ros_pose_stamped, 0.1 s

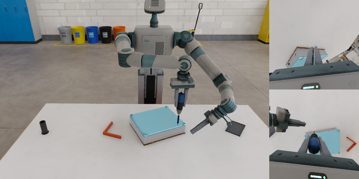R 630 121 270, -1 0 -100, 7 -100 0, 37. L 662 212 94, -1 -69 -73, 88 -35 31, 6. Base. Camera 1648 -142 896, -89 0 -46, 0 100 -1
right_pose: {position: {x: 0.6299, y: 0.1207, z: 0.2703}, orientation: {x: 0.999, y: 0.037, z: -0.005, w: 0.000}}
right_gripper: {position: 0.0372}
left_pose: {position: {x: 0.6620, y: 0.2115, z: 0.0943}, orientation: {x: 0.797, y: 0.478, z: -0.197, w: 0.313}}
left_gripper: {position: 0.0055}
base: {forward: 0.0000, left: 0.0000, turn_left: 0.000}

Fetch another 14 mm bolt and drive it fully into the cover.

right_pose: {position: {x: 0.6000, y: 0.1178, z: 0.2703}, orientation: {x: 0.998, y: 0.055, z: -0.006, w: 0.001}}
right_gripper: {position: 0.0006}
left_pose: {position: {x: 0.6476, y: 0.2416, z: 0.0914}, orientation: {x: 0.880, y: 0.332, z: -0.129, w: 0.314}}
left_gripper: {position: 0.0295}
base: {forward: 0.0000, left: -0.0001, turn_left: 0.001}
